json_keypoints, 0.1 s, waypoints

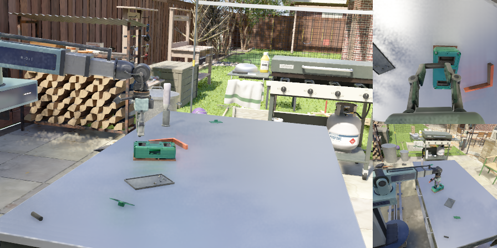R 633 145 122, 1 -1 -100, -38 93 -1, 43. Base. Camera 1148 -1490 555, -19 95 -23, 98 21 5
{"arm": {"points": [632.3, 146.1, 241.9, 645.0, 116.2, 122.2, 621.2, 174.7, 121.7]}, "base": [0.0, 0.0, 0.000]}

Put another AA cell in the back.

{"arm": {"points": [627.1, 171.9, 235.9, 637.7, 144.7, 115.9, 617.7, 199.6, 115.9]}, "base": [0.0, -0.7, 0.000]}
